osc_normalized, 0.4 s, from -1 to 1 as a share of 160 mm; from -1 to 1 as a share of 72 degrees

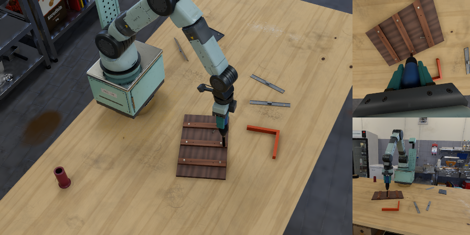R 462 -50 175, 0 0 -100, -14 99 0, 36. Camera 917 -1001 1465, -37 53 -77, 86 51 -6

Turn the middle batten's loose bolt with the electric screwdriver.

[0.000, 0.000, -0.050, 0.000, 0.000, 0.000, 1.00]
